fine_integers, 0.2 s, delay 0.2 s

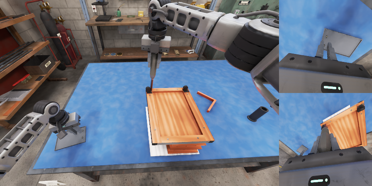R 577 -67 1095, 1 0 -100, -21 -98 0, 29. L 385 320 822, 5 -13 -99, -31 94 -14, 12. Base. Head 0 45. Camera 121 0 1365, 71 0 -71, 0 -100 0
57701,-6687,109493,-31219,3378,-92,2881,38496,32024,82199,-4998,30655,-2170,1238,0,0,0,-12,7847

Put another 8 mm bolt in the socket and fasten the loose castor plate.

57763,-6108,109189,-31113,3318,222,0,38506,32031,82181,-4998,30658,-2174,1239,1,5,3,-28,7847
